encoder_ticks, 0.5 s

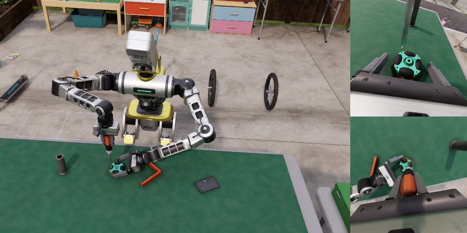R joints 113 33 -99 98 -71 91 -117, 437 -121 222, 0 0 -100, 0 -100 0, 31. L joints 73 28 -107 98 -55 8 -57, 411 -92 31, 11 -89 -44, -99 -12 0, 104. Torso joints 327. Base. Camera 1525 248 1286, -78 -4 -62, -9 99 5
3333,2428,919,3160,1245,3083,719,31,2877,2369,833,3168,1417,2134,1400,104,327,0,0,2048

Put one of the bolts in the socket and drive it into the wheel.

3316,2430,912,3171,1229,3068,724,0,2842,2350,846,3134,1409,2139,1378,104,327,0,0,2048
